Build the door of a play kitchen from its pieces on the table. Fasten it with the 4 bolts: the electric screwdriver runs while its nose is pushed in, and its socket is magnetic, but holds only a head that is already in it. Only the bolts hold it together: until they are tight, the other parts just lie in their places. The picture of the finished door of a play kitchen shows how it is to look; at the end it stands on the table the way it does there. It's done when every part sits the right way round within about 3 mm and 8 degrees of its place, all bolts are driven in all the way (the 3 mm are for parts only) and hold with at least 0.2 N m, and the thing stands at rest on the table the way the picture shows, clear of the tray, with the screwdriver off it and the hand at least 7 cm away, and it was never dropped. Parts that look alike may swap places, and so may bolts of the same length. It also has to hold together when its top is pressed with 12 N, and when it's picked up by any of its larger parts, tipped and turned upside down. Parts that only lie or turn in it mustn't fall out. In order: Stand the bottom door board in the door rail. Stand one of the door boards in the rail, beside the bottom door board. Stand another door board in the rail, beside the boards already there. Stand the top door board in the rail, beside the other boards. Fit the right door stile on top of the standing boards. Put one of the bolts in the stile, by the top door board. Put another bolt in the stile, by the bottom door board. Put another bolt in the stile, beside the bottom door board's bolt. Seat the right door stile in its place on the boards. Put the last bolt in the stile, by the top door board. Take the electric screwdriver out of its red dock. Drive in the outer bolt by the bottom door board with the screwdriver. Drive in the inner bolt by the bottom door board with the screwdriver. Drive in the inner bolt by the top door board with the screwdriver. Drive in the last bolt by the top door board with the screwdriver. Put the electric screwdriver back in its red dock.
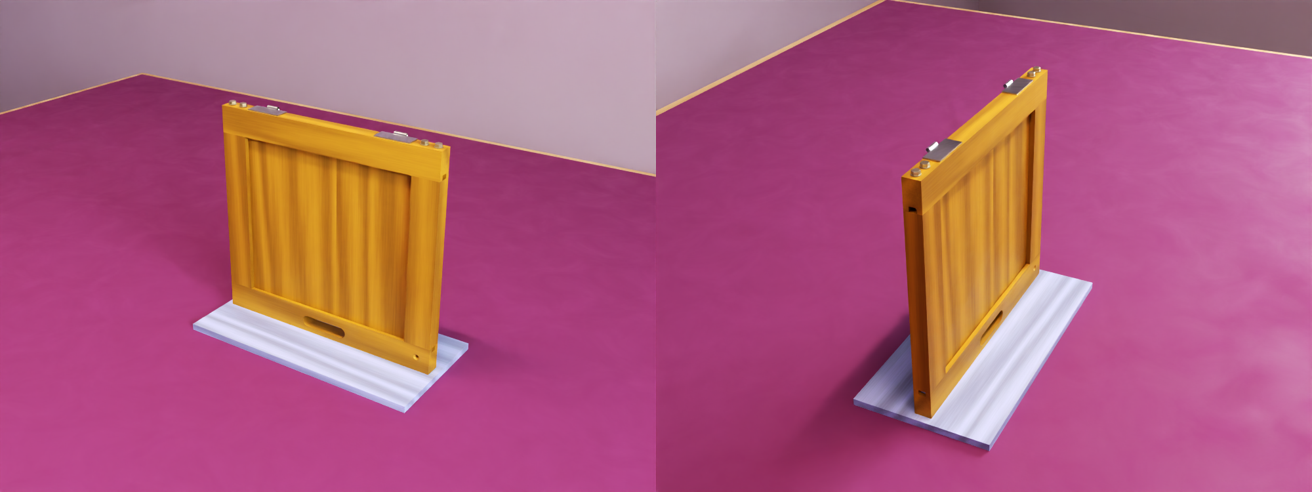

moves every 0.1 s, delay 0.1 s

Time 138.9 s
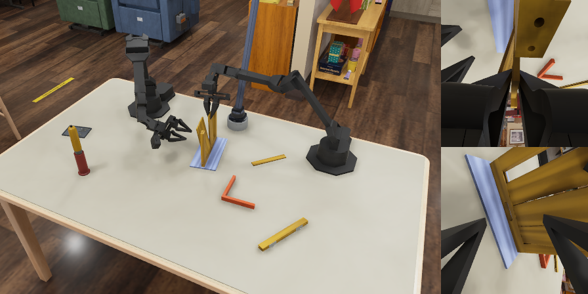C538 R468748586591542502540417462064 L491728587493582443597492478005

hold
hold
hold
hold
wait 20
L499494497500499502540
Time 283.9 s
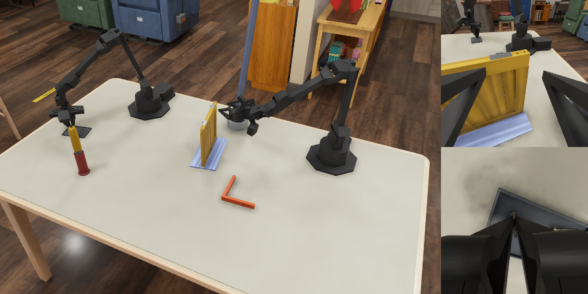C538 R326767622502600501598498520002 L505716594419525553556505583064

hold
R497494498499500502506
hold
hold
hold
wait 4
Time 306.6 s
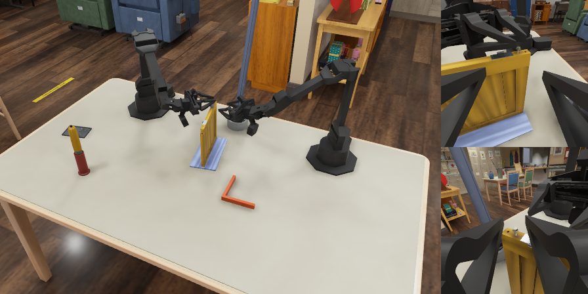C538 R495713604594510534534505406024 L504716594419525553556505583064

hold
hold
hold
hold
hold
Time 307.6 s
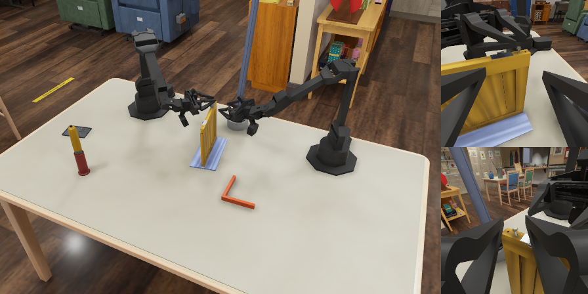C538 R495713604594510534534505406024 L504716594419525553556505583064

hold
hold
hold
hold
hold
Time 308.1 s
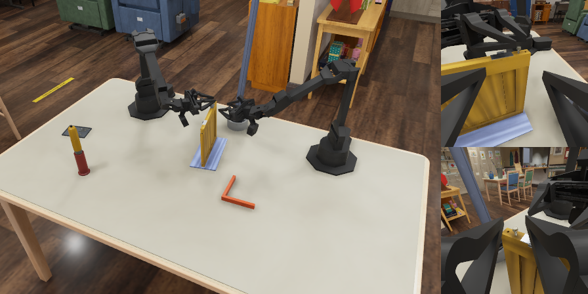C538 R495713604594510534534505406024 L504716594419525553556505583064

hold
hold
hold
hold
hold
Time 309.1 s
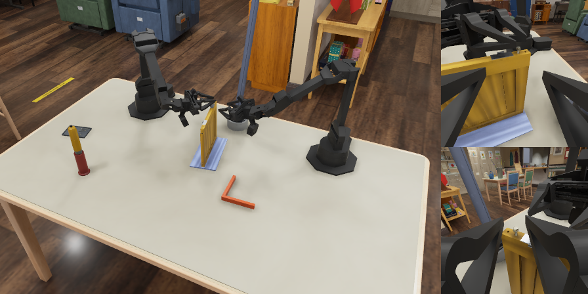C538 R495713604594510534534505406024 L504716594419525553556505583064

hold
hold
hold
hold
hold
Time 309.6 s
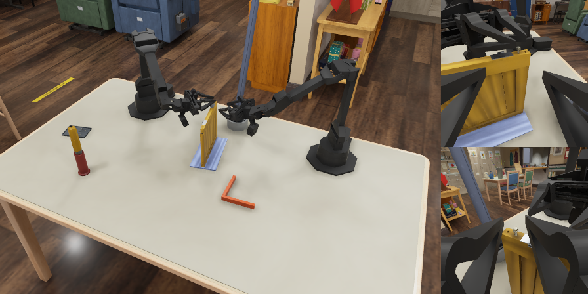C538 R495713604594510534534505406024 L504716594419525553556505583064

hold
hold
hold
R499490500 L497492497500499502500
R493480500497500498500 L492492489500496502500
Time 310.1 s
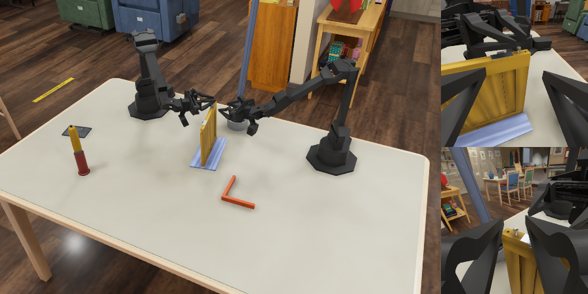C538 R495713604594510534534505406024 L504716594419525553556505583064

R484473498496501499503 L486492477500493502500
R469473496494503501500 L481492460500489502500
R456482493492505505490 L480491447500486502500
R446502492490508510500 L482490436500483502500
R440518493488510513487 L484489432500482502500
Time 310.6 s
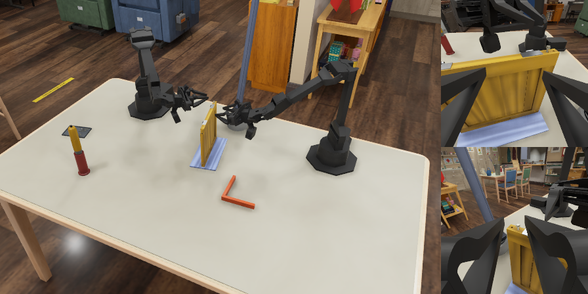C538 R484710602594517529529503404016 L499716580413526541544506590064

R438527496487510516500 L487490433500483502500
R438529498487510517500 L489491439500485502500
R439529500489510518500 L492492453500488502500
R439528501489510518500 L494492468500491502500
R437528502490509518500 L496492483
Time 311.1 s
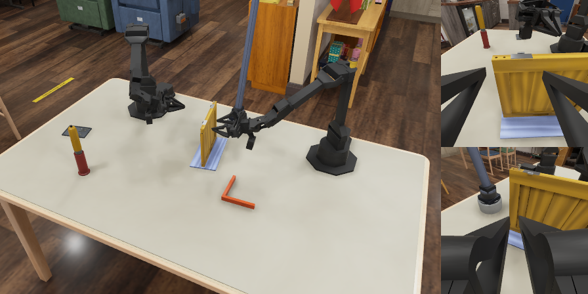C538 R458723600590542512516494401010 L496716558406526523526506597064

R435527503490508518500
R433527504492508519500 L498491497
R433526504492508519500 L499490498
R435524504493507520500 L500490499
R435523504494507520500
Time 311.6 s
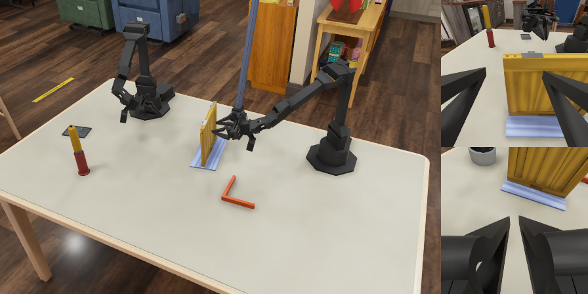C538 R432736601577564497508487401010 L496716556406526522524506597064

R434521503495506520500
R432520504496506520500
R431518506497505520500
R430517507497505521500
R428516507498504521500
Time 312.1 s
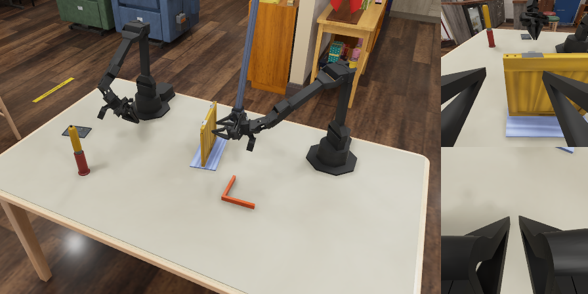C538 R405745604556582490504485401010 L496716556406526522524506597064

R426515507499504521500
R424514508500503520500
R424512510501503520500
R425510511502502520500
R426509512503502520500
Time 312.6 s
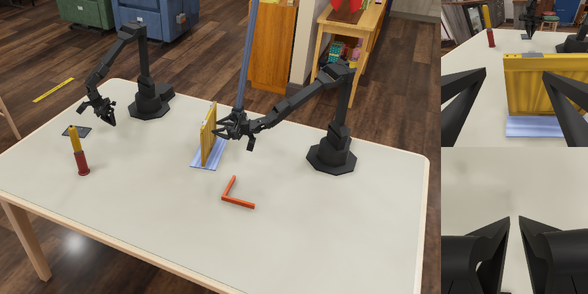C538 R379751609534593489503487401010 L496716556406526522524506597064

R425507514504501520500
R424506516505501519500
R425505518506501519500
R432507518506501517500
R449516515505501513500
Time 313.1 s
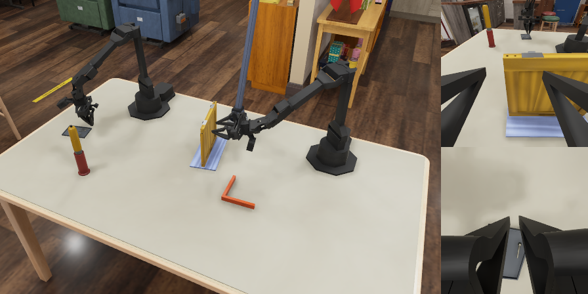C538 R348756617508600498503497400010 L496716556406526522524506597064

R467523510503500508500
R482524504502500505500
R490518500
R496511500
R498504499
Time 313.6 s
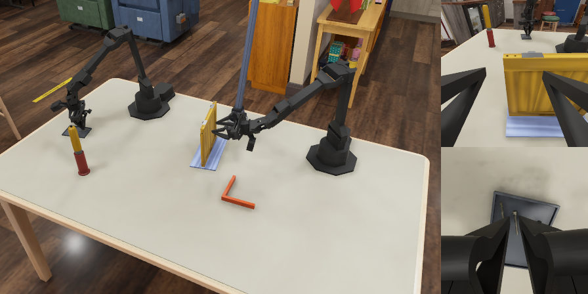C538 R340765620501600501503501400010 L496716556406526522524506597064

R497498497499500501500
R497495496498500502500
hold
hold
hold
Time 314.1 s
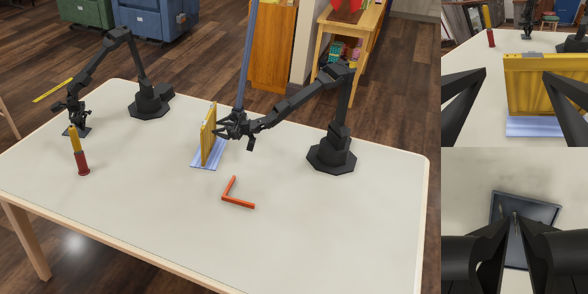C538 R340765619501600501503501400010 L496716556406526522524506597064

hold
hold
hold
hold
hold
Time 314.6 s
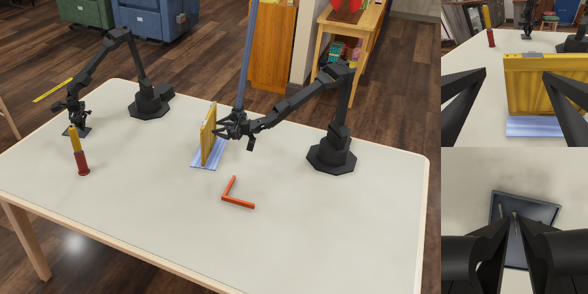C538 R340765619501600501503501400010 L496716556406526522524506597064

hold
hold
hold
hold
hold
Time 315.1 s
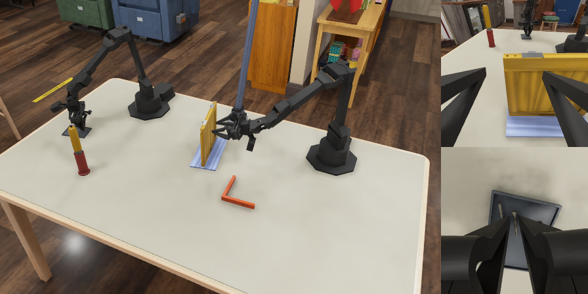C538 R340765619501600501503501400010 L496716556406526522524506597064

hold
hold
hold
hold
hold
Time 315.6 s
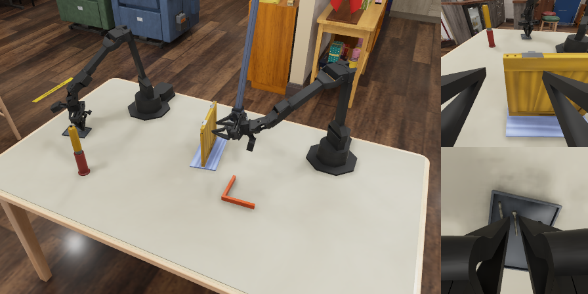C538 R340765619501600501503501400010 L496716556406526522524506597064

hold
hold
hold
hold
hold
R497494497
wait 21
R497495497
R497496496
R497498494498500501500
R497499493497500502500
R496499492
R497499494498500501500
R498500496
R498500497499500500500
R498501498500500500500
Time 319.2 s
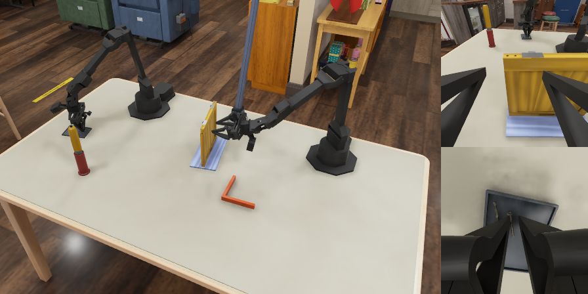C538 R340766618501600499502499400010 L496716556406526522524506597064

R497501498
R497501498
hold
hold
R496497497
R495496497
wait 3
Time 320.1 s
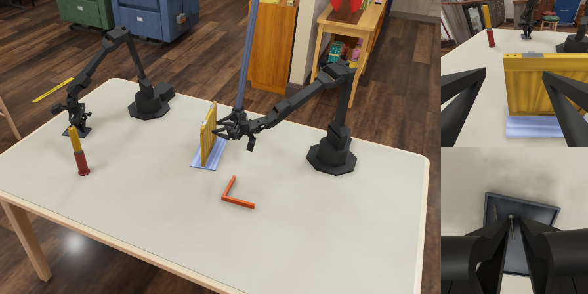C538 R340767618502600500502500400010 L496716556406526522524506597064

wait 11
R495496497499500502497
hold
R496496497499500502497
hold
hold
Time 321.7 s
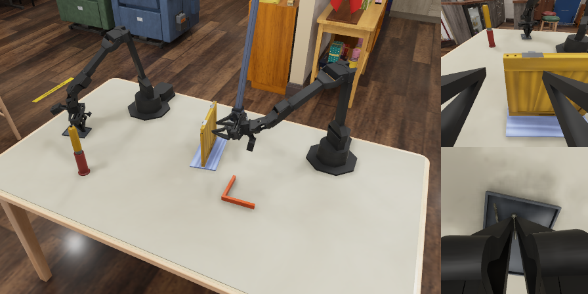C538 R340767618502600500502500400002 L496716556406526522524506597064

hold
hold
R496496497499500502506
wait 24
R496491496
R495481494498500502500
R497469491497500502500
R503459486495500501500
R516457480492501499500
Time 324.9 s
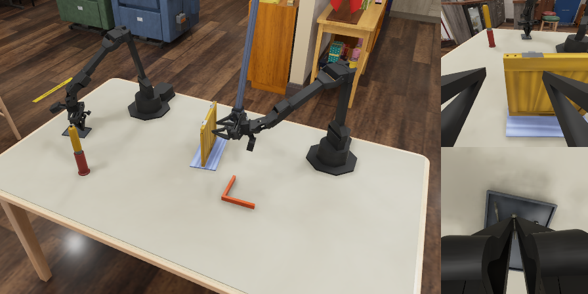C538 R340763617503600500502500400002 L496716556406526522524506597064

R534467474489502494500
R550477469487502491500
R563484468487502488500
R568485468487502486500
R568483468487502485500
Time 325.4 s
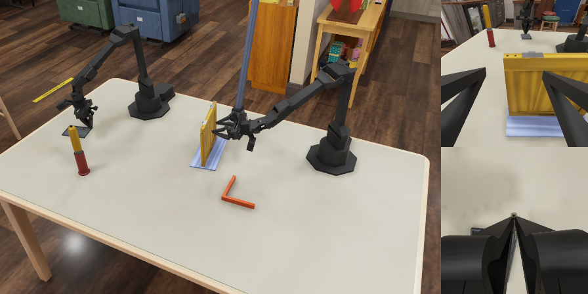C538 R360755606517598486498486401002 L496716556406526522524506597064

R566482468488503485500
R564481468489503485500
R563480469489502484500
R563480470490501483500
R562479472491501482500
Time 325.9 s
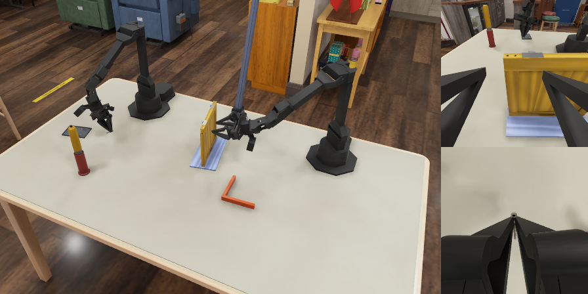C538 R385750594537588472490474404002 L496716556406526522524506597064

R562477473492501482500
R562474473492501481500
R562472472493501481500
R563470472495501480500
R564471473496500480500
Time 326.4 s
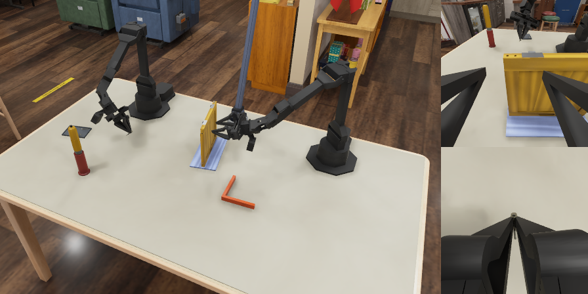C538 R408744585557575466482471406002 L496716556406526522524506597064

R564470473496499480500
R562468472497499480500
R562466473498499479500
R562464474499499479500
R562463475499498479500
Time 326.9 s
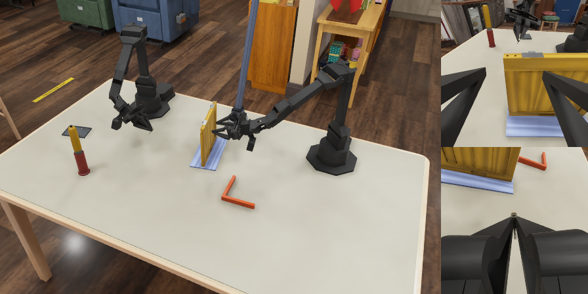C538 R436733574577554465475476406002 L496716556406526522524506597064

R562461476500498479500
R561459476501497478500
R561458476502497478500
R561457477502497478500
R561458480503496478500
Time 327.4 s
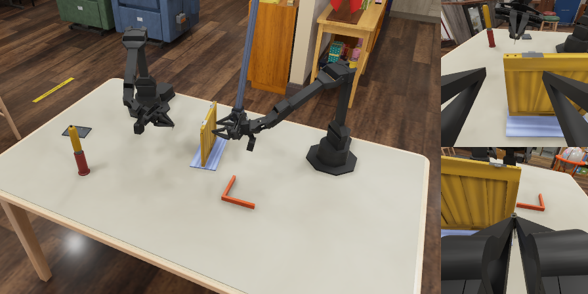C538 R460719566590531470472488405002 L496716556406526521524506597064

R561459483504496479500
R558461486505495479500
R552466488504496481500
R540477492502497485500
R527489495501498489500
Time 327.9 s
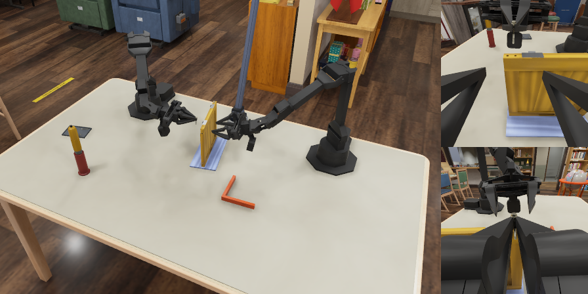C538 R483709561597509477477503403002 L496716556406526521524506597064

R515499497501499493500
R506502498
R502500498
R500496499
R499491500498500499500
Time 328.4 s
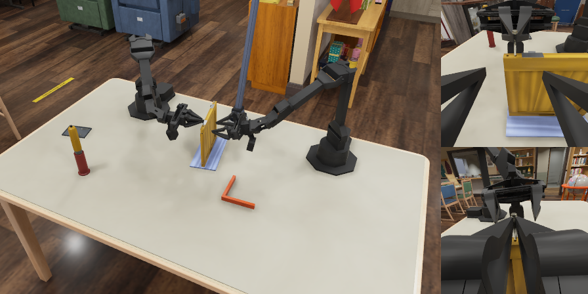C538 R486711560597505478478506403002 L496716556406526521524506597064

R499488501
R499487501497500499500
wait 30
R499486500497500498500
R499485500497500497500
R499484500
R499484500497500497500
hold
hold
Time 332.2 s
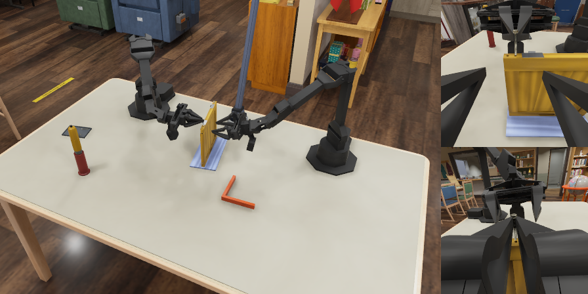C538 R486710560598503479478506403002 L496716556406526521524506597064

hold
R499486499
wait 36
R499488499497501499500
R498489499
R498489499497501500500
hold
hold
hold
R498489500498500500500
R498490500
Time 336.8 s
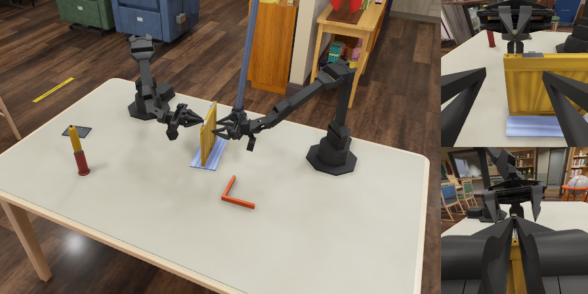C538 R486711560598504478478506403002 L496716556406526521524506597064

R498490500
R498490500498501500500
R499491501498500501500
R500491501
R500491501498500501500
R499490500
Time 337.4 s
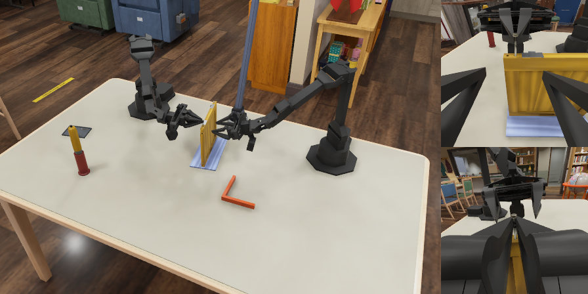C538 R486712560598506479478506403002 L496716556406526521524506597064

R499489500497501500500
hold
hold
hold
hold
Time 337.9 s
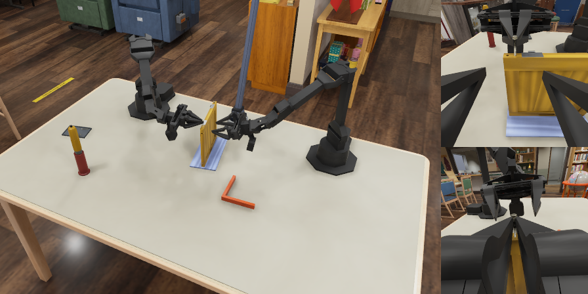C538 R486712560597507478478506403002 L496716556406526521524506597064

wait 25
R498486500
R497487500
R497487500497500499500
hold
hold
hold
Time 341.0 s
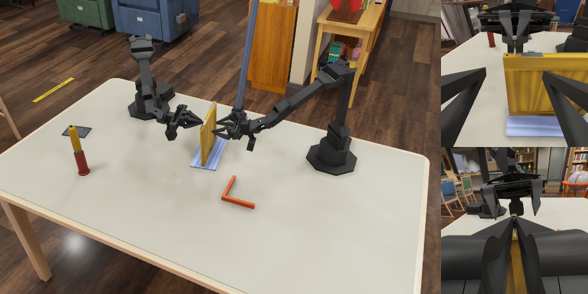C538 R486713560597508478478506403002 L496716556406526521524506597064

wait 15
R499487500
hold
hold
hold
hold
hold
hold
hold
hold
hold
hold
hold
hold
R499488501498500499490
R499489501498500500500
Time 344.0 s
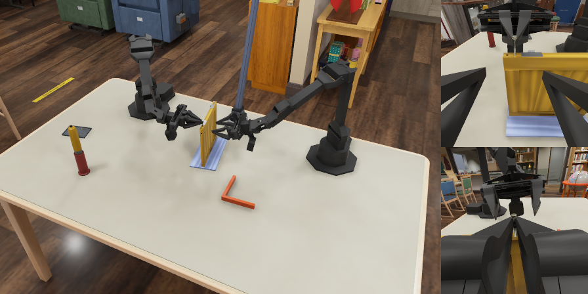C538 R485713560597508478478505403002 L496716556406526521524506597064

R499490501
hold
R499489500497501500515
R499488500497501500508
R499488501
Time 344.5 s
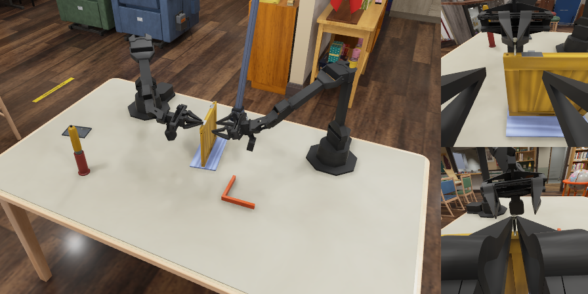C538 R485713560597509478478506403009 L496716556406526521524506597064

R499487501497500499500
R499487502497500499509
hold
hold
hold
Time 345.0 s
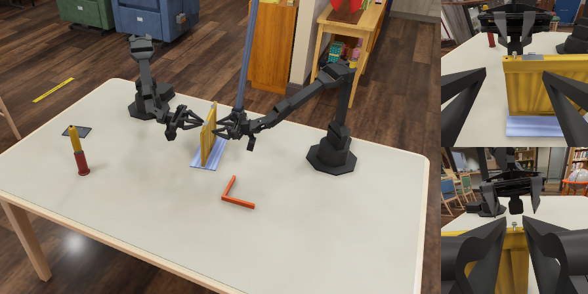C538 R485713560597509478478506403018 L496716556406526521524506597064

R499487502497500499506
hold
hold
hold
hold
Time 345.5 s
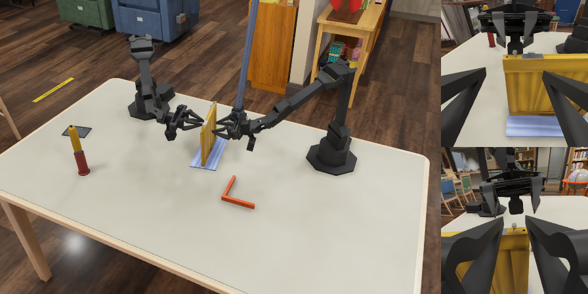C538 R485713560597509478478506403024 L496716556406526521524506597064

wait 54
R498486501
R493479504
R485472507496500500503
R472469509490500503500
R460474510482501508492
R453489510473501515500
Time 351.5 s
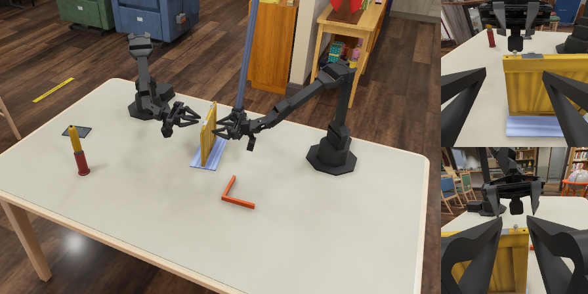C538 R479709562597512478478498403024 L496716556406526521524506597064

R450504511467500520489
R451513514465498523500
R452516516464497525496
R451515516465495526500
R451515517466494527500
